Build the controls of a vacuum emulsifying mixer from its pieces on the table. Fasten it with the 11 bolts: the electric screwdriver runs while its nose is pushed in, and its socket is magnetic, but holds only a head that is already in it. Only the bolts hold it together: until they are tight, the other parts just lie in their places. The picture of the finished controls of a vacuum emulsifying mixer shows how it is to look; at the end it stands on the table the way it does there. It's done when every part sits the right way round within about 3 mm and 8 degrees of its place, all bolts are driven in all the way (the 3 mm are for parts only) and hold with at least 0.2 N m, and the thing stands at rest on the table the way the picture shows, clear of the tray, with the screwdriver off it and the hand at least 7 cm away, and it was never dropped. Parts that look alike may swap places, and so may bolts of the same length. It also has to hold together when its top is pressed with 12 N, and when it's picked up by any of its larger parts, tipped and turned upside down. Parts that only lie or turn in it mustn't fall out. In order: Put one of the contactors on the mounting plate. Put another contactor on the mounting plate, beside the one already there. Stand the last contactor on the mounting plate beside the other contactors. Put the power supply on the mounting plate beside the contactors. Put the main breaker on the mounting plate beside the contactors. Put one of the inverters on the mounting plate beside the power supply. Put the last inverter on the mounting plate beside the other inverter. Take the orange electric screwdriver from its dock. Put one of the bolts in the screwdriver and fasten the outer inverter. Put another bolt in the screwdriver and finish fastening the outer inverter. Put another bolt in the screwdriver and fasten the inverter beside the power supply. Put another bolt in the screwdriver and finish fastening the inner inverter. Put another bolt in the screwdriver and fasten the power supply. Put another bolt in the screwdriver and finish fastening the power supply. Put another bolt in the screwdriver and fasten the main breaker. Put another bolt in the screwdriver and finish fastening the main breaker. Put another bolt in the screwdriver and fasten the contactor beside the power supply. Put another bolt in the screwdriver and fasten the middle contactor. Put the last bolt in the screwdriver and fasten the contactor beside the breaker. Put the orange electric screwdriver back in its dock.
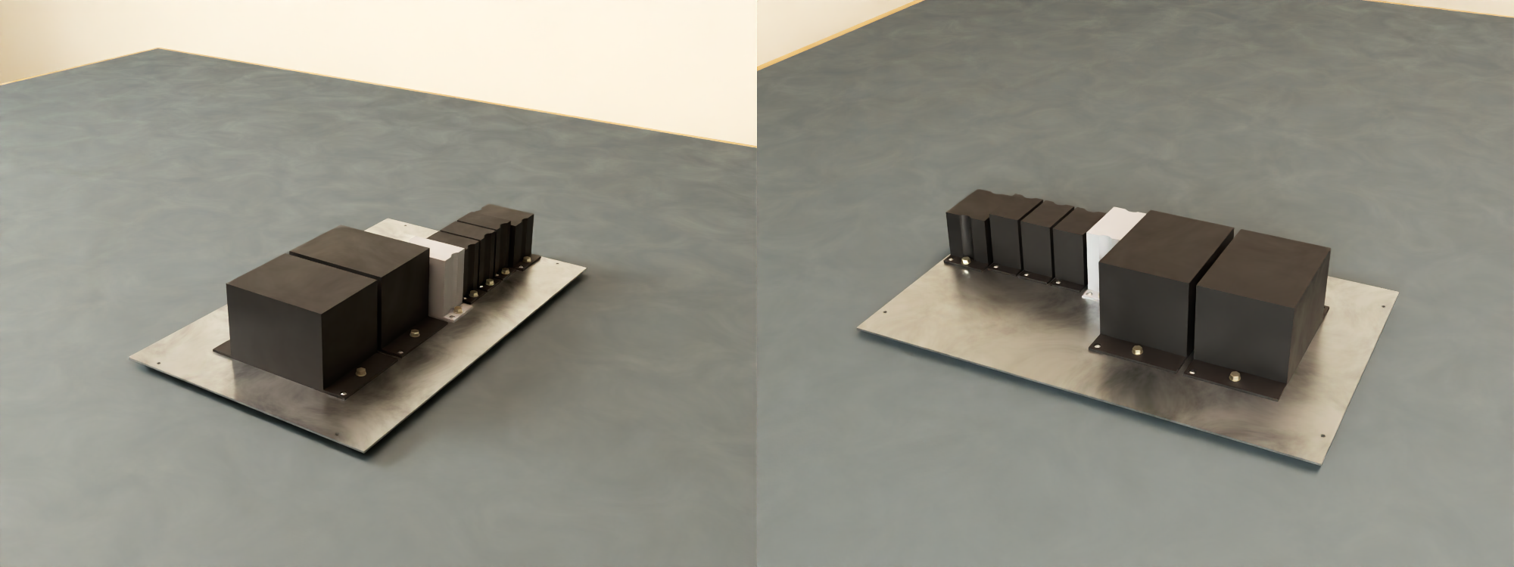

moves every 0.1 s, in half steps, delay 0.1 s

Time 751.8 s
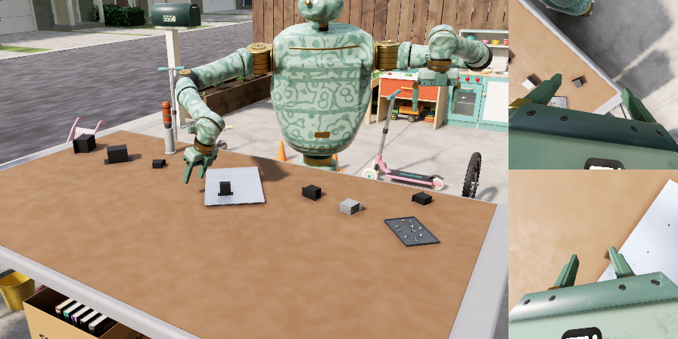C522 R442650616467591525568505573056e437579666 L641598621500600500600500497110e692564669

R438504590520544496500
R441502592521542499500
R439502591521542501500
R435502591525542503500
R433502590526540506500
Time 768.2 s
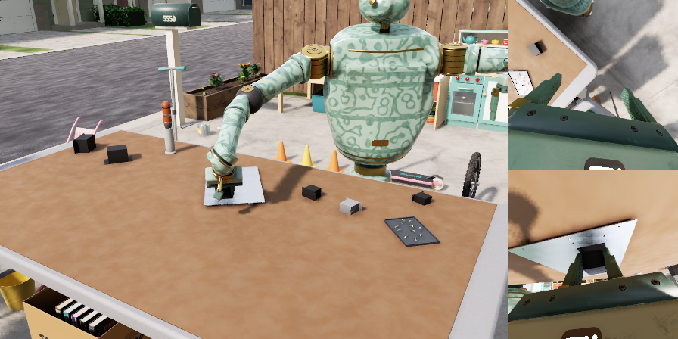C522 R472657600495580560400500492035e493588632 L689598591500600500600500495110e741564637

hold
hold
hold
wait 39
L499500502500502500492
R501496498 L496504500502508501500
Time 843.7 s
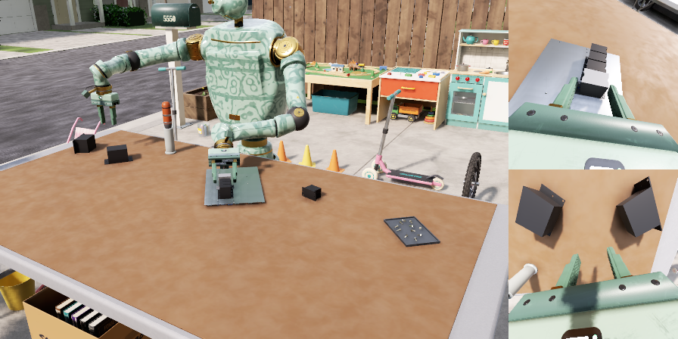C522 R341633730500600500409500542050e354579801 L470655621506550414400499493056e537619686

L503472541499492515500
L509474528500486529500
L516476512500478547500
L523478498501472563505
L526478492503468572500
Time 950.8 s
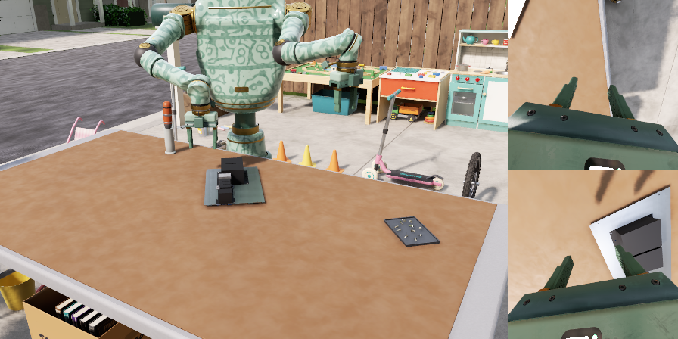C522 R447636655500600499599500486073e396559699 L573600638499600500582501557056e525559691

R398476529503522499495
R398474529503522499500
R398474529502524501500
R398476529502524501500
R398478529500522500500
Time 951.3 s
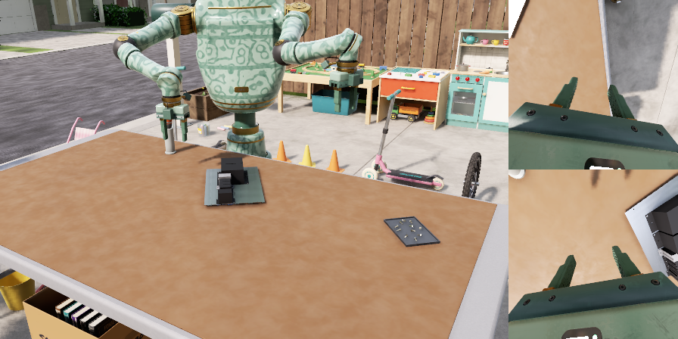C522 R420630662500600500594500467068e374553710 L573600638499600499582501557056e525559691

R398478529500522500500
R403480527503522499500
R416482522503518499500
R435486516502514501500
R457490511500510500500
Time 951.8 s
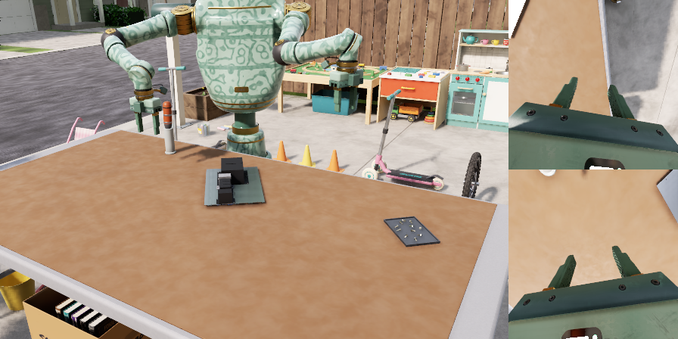C522 R396625669501600500587499450068e359548725 L573600638499600499582501557056e525559691

R474494508500506500500
R487496505
hold
hold
hold
hold
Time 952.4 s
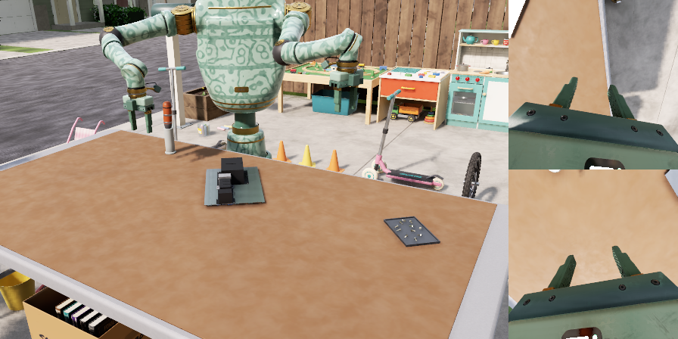C522 R391624670501600500585500447068e356546729 L573600638500600499582501557056e525559691

hold
B500502499
B502507496
B504514492
B506522488
B508529484
L504500502 B511536480
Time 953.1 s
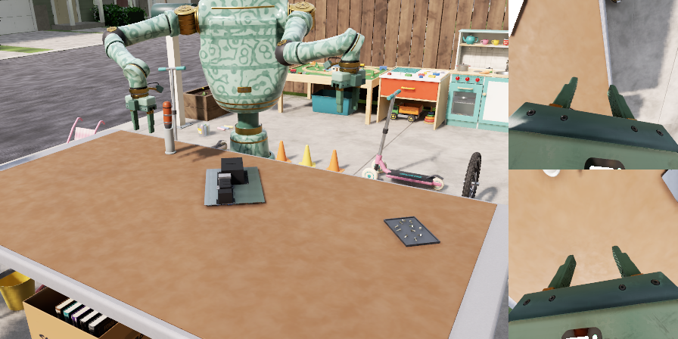C522 R394624670501600500584499445068e360546730 L575600635500600499583501555056e529559689

B513543476
B514549472
B516554469
B518560466
B519564464
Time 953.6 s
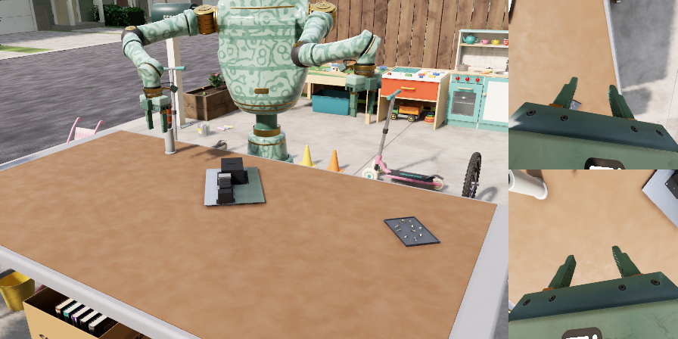C522 R408624671501600500578500438068e379546733 L585600619500600499588501547056e543559677

B520567463
B522569462
B522571460
B522571459
B522571460
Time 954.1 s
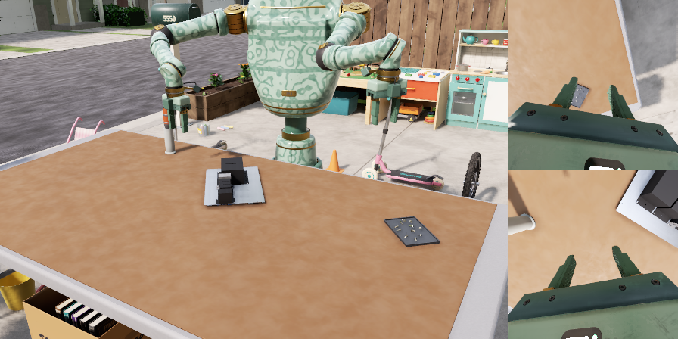C522 R428624669501600500569500428068e408546735 L596600594499600500594501535056e563559657

B522570461
B521569462
B520566463
B519563465
B518558467
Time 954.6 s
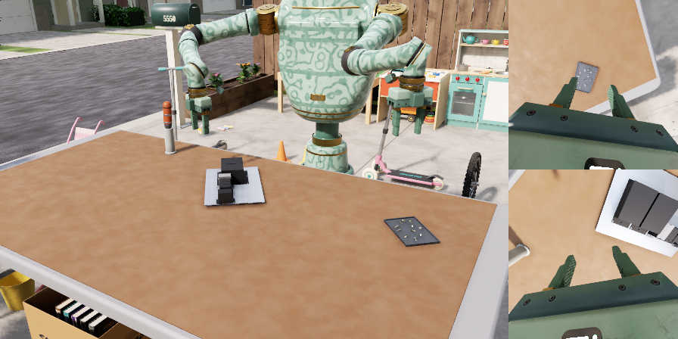C522 R448624664501600500558500419068e438546732 L605600566499600500598501521056e580559633

B516554470
B514548473
R499500502 B512542477
B510535481
B508527484
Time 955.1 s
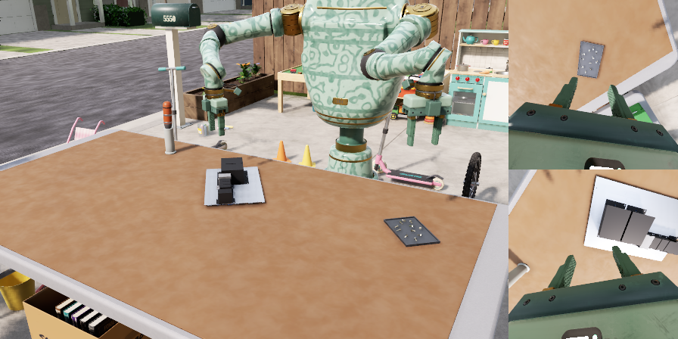C522 R463624658500600500550500413068e460546727 L608600544499600500599501511056e591559614

B506520488
B503513493
hold
hold
hold
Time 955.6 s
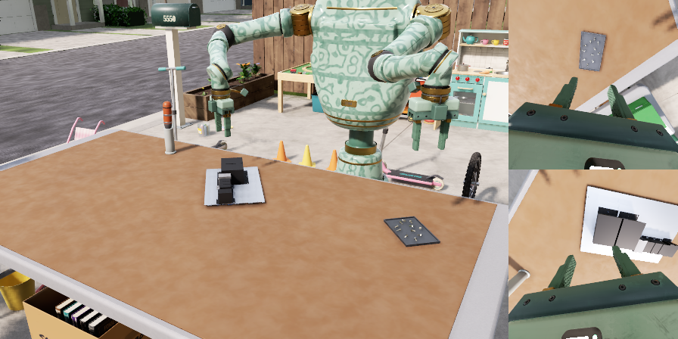C522 R468624656501600500546500411068e468547725 L609600537499600500600501507056e594559607

hold
hold
hold
hold
hold
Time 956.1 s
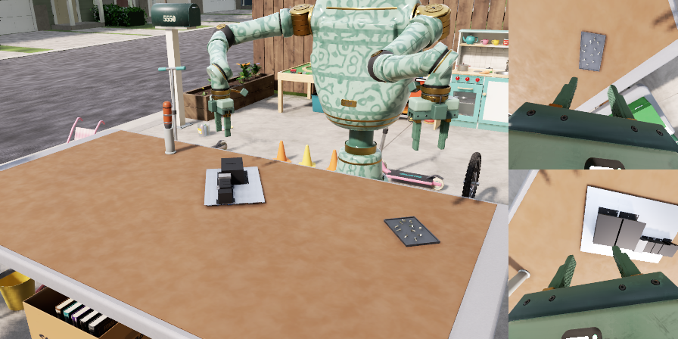C522 R468624656501600500546500411068e467546725 L609600537499600500600501507056e594559607

hold
hold
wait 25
R499498502
R492494507
R482488516
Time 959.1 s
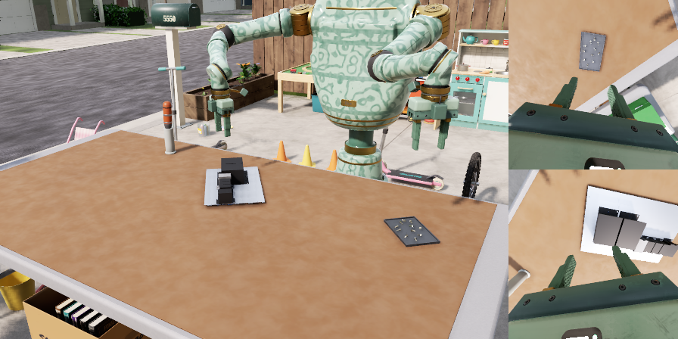C522 R468624657501600500546500411068e467546725 L609600537499600500600501507056e594559607

R468478531499500497500
R454470545
R440464562499500497500
R430458573497500496500
R426454576497500496500
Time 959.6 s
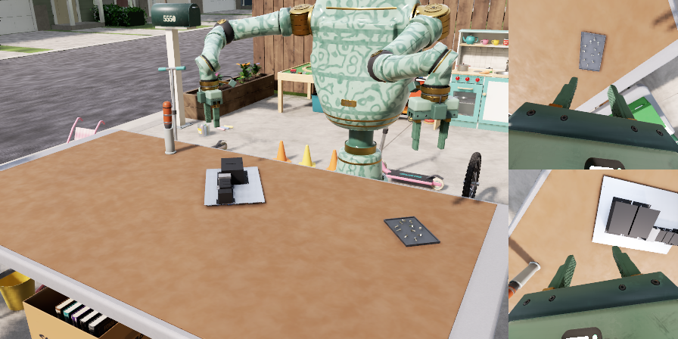C522 R456617667503600499546498411068e468543735 L609600537499600500600501507056e594559607

R426452573497500496500
R426454573500500496500
R426456573500500496500
R427462574
R426468576
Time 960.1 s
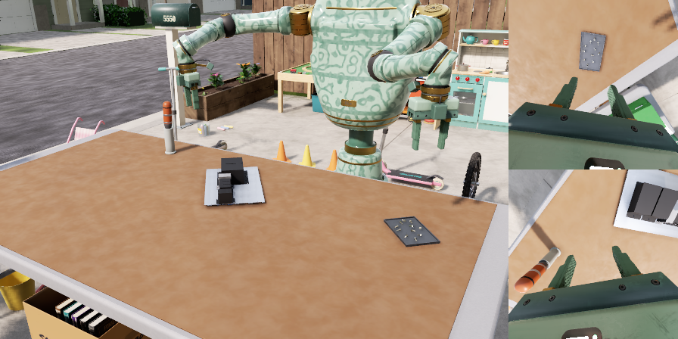C522 R436605686507600497547494412068e470538748 L609600537499600500600501507056e594559607

R427480580501500503500
R426492582502500505500
R427504585504500506500
R428510583504500506500
R433510572504500506500
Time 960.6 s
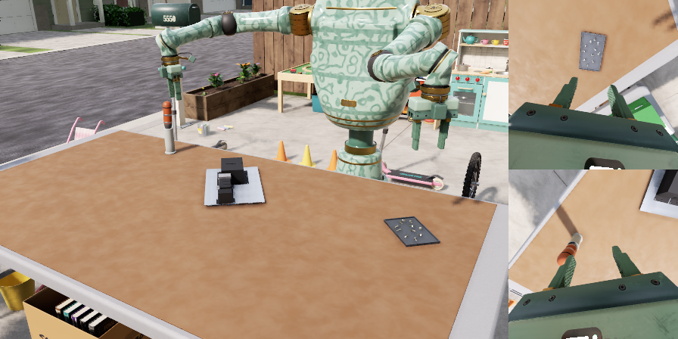C522 R417602708504600498547496412068e471537752 L609600537499600500600501507056e594559607

R444508558504500506500
R461506539504500506500
R477504525
R490502511
hold
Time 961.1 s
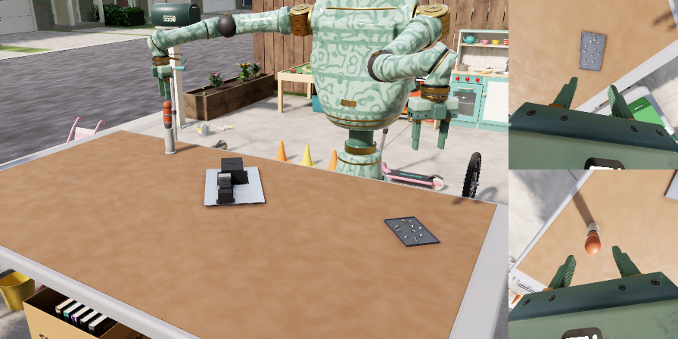C522 R406604719501600500547499412068e470538750 L609600537499600500600501507056e594559607

hold
hold
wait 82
R502500501
R503508499499500502500
R504518500498500504500
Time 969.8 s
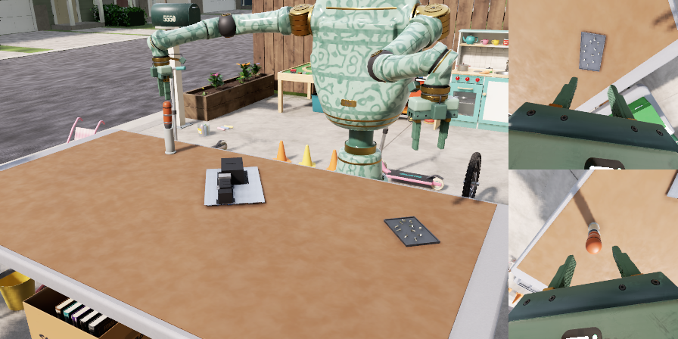C522 R406604719500600500547500412068e470538749 L609600537499600500600501507056e594559607

R508534502495500506500
R507546503495500506500
R505552504497502505500
R502554501498500504500
R500556500
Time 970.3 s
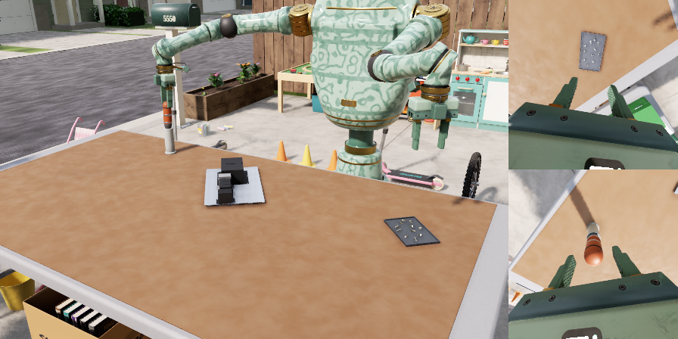C522 R407614719496600497546499411068e472539752 L609600538499600500600501507056e594559607

R500552500
R499538497e495510482
R499522497
R498508499
hold
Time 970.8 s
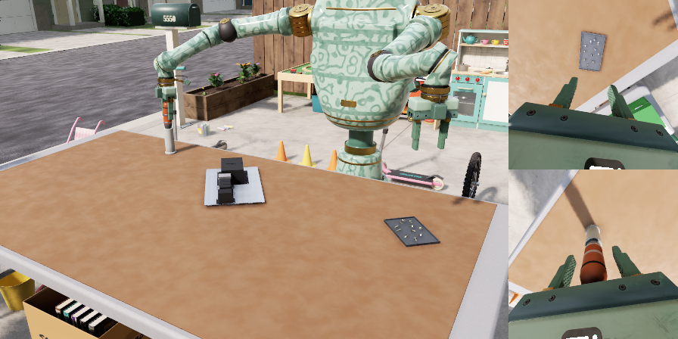C522 R407625719495600497547499412068e470543748 L609600537499600500600501507056e594559607

hold
R502498501500500500460
R502500501500500500460
R500500500500500500460
R500498500500500500462
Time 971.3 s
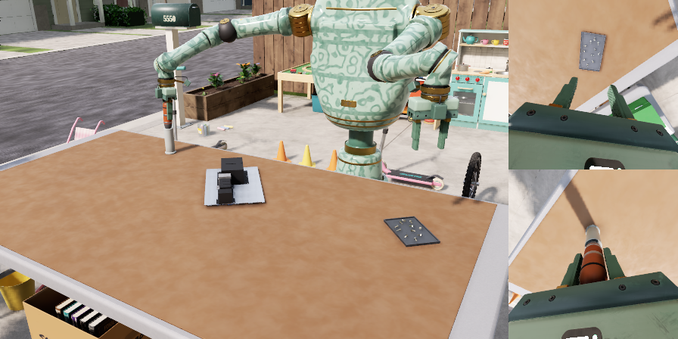C522 R407626719495600497547499412035e470543748 L609600537499600500600501507056e594559607

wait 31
R500496500
R502488501
R503478499
R503462499
R503452499501500498500
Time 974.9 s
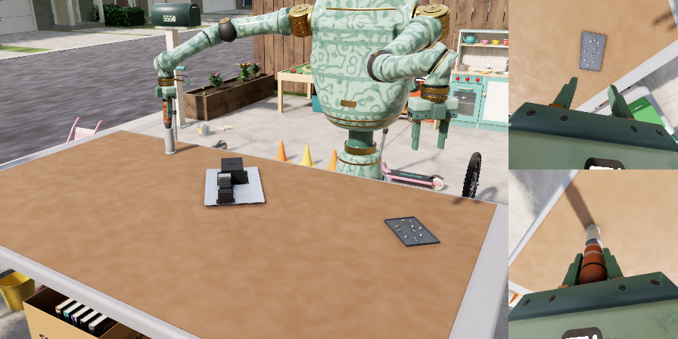C522 R407624719495600497547499412035e471542749 L608600537499600500600501507056e594559607

R500444500502500496500
R498440499503500495500
R496432498503500495500
R498428499503500495500
R500426500
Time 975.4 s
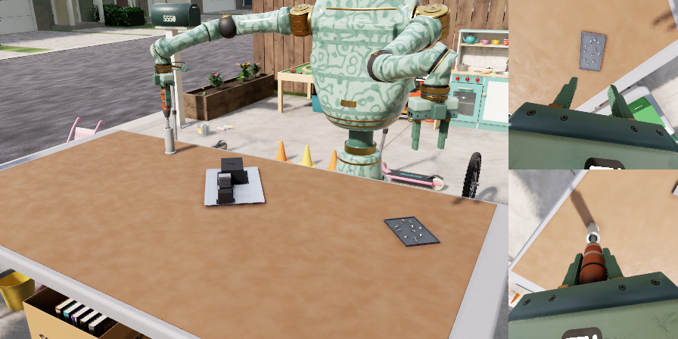C522 R406610718499600498547499412035e471539751 L608600537499600500600501507056e594559607

R503426499
R503426499
R500428500
R498430499
R499440497
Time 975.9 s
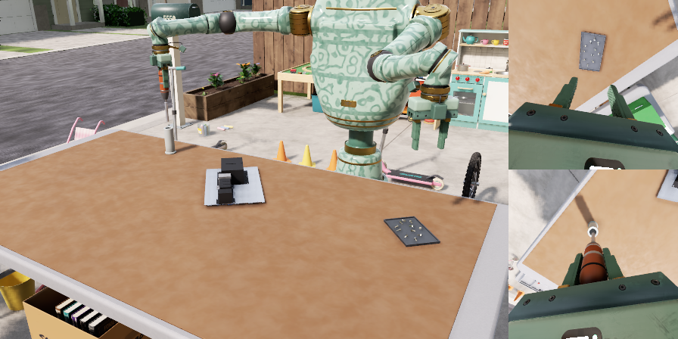C522 R406591719500600499547499412035e471535752 L609600537499600500600501507056e594559607

R499456497
R501472498
R500486500
hold
hold
